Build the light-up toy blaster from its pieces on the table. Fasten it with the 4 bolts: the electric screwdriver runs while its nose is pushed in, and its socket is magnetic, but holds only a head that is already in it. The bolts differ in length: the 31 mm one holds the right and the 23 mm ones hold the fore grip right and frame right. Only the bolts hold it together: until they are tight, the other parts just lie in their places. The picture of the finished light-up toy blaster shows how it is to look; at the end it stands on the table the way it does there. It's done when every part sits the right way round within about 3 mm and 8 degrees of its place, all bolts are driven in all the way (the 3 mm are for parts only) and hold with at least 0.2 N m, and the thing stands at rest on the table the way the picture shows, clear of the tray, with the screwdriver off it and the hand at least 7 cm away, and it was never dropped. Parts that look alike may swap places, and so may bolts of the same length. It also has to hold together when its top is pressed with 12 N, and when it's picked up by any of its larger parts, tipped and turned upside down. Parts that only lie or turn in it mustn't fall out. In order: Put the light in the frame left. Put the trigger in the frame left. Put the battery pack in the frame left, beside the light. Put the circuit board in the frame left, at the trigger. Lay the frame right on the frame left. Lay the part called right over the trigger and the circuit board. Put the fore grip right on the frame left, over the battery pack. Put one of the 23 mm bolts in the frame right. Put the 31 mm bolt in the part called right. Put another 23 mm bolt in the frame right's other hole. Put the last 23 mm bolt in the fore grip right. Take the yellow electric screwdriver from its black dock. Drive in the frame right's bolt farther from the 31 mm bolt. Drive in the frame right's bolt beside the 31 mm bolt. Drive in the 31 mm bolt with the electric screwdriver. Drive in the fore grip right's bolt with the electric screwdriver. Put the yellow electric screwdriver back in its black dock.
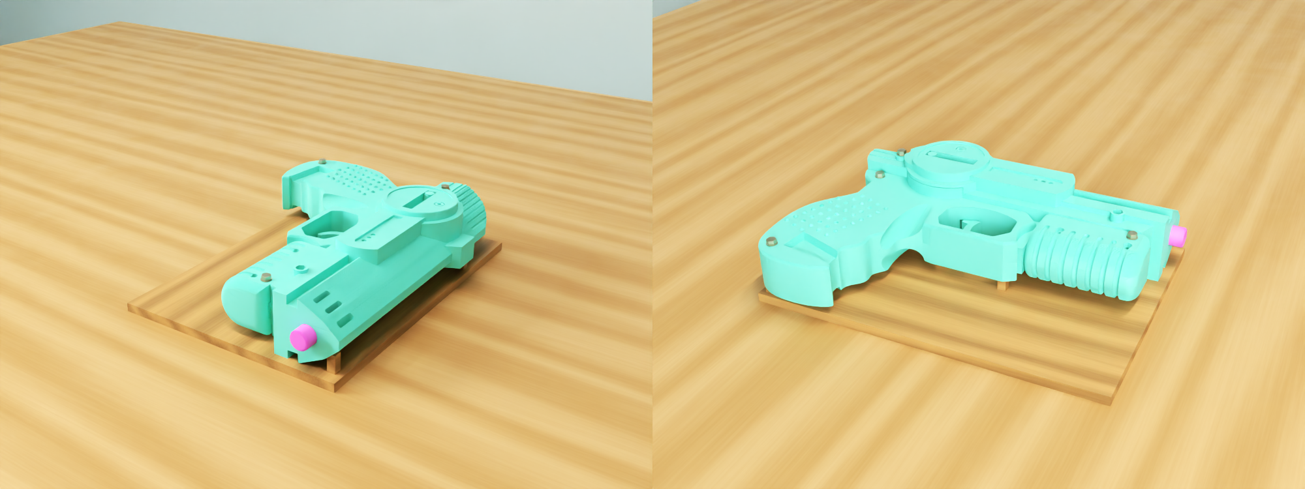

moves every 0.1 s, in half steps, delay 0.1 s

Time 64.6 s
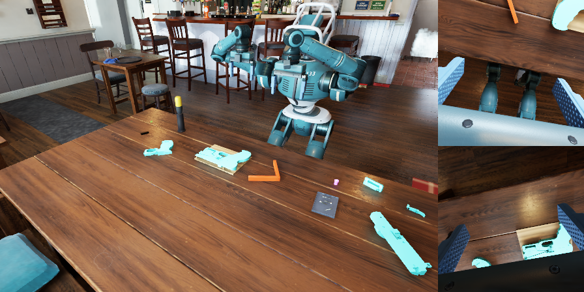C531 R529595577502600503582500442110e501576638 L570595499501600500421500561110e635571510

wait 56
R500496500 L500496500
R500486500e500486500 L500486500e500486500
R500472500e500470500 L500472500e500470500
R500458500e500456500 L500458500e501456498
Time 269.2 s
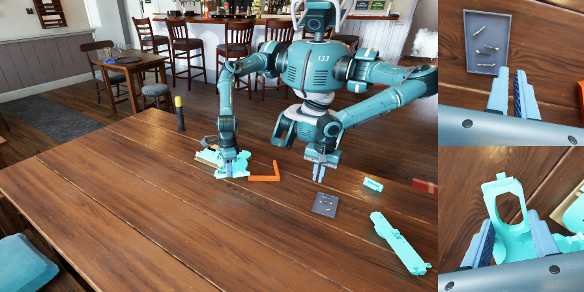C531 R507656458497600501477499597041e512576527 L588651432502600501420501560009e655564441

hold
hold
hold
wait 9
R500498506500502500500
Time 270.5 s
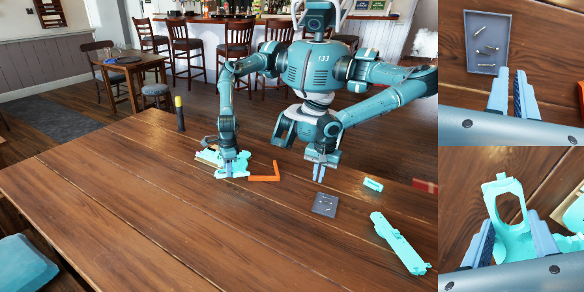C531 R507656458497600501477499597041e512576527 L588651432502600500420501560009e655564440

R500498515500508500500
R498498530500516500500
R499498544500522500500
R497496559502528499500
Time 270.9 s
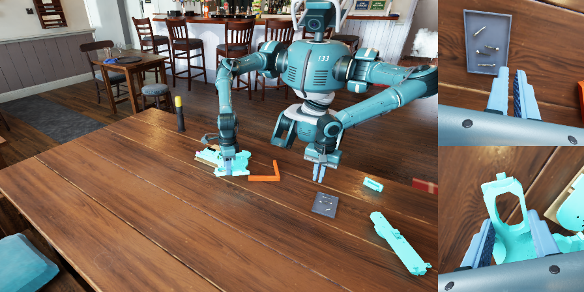C531 R506656462497600501485499599041e509574530 L588651432502600501420501560009e655564440

R500496570501534498500
R500498577499538498500e453478564
R500496577500540500500
R500496577502538499500e460490565
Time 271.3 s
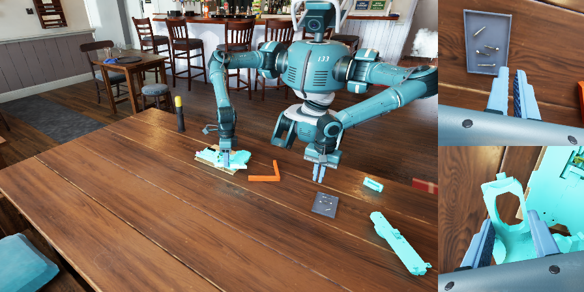C531 R506656477497600501510500599041e500567541 L588652432502600501420501560009e655564440

R499494575502538499500e462496566
R499500575501538498500
R499502575501538498500
R500500568500536500500e476504564
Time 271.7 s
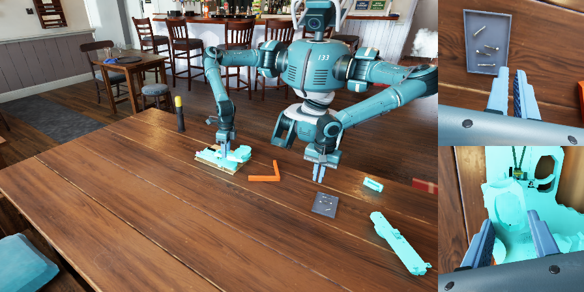C531 R506655495498600502541499591041e491565558 L588651432502600501420501560009e655563440

R500506560500532500500
R500514546502524499500
R500518529502514499500
R500520515500506500500
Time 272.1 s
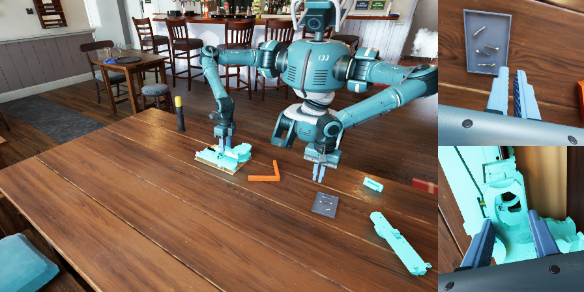C531 R506657504498600503556499583041e489566566 L588651433502600500420501560009e655563440

R500518506e496520507
hold
hold
hold
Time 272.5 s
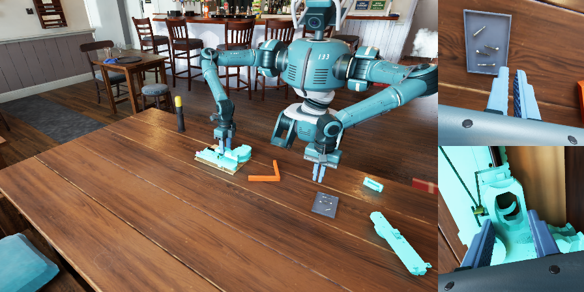C531 R506660505498600503557499582041e488569568 L588651433502600501420501560009e654563440

R500500500
R500500500
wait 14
R500500500499502498500
R499500498
R499502496
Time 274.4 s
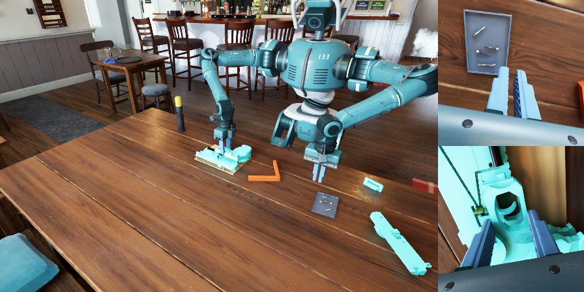C531 R506660505498600502557499582041e488569568 L588651432502600500420501560009e654563440

R499502496501500498500
R499504496
R499504498
R500504500
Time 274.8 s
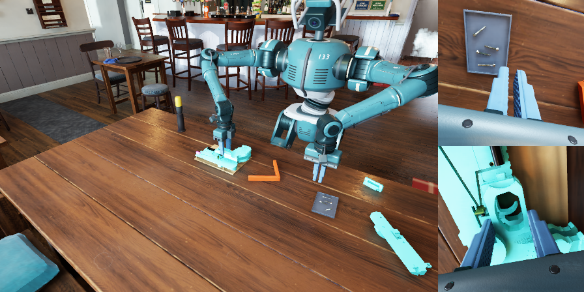C531 R506661504499600503558498582041e488570567 L588651432502600500420501560009e654563440

R500504500
R500506500499500498500
hold
R500504500
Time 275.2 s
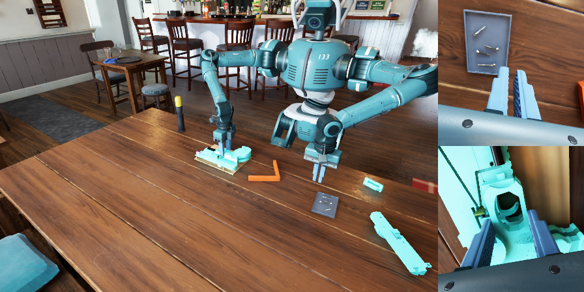C531 R506662504500600503558498582041e488570566 L588651432502600500420501560009e654563440

R500504500
R500504500
R500504500
R500504500
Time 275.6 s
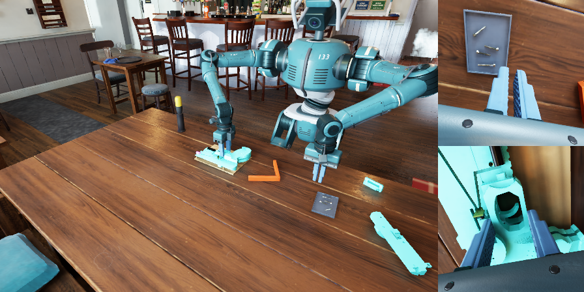C531 R506663504500600503558498582041e488571566 L588651432502600500420501560009e654563440

R500504500
R500504500
R500504500
R500506500
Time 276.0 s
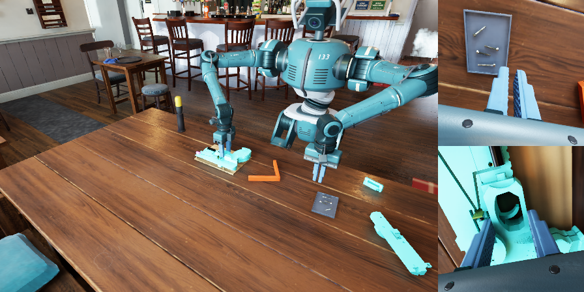C531 R506664504500600503558498582041e488571566 L588651432502600500420501560009e654563440

R500500500500500500500
hold
hold
hold
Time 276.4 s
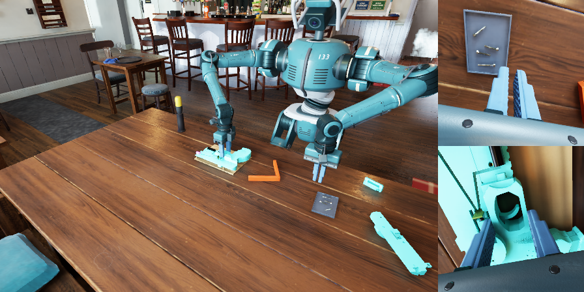C531 R506664504499600503558498582041e488571566 L588651432502600500420501560009e654563440

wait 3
R500500500499500498514
R500500500499500498508
hold
hold
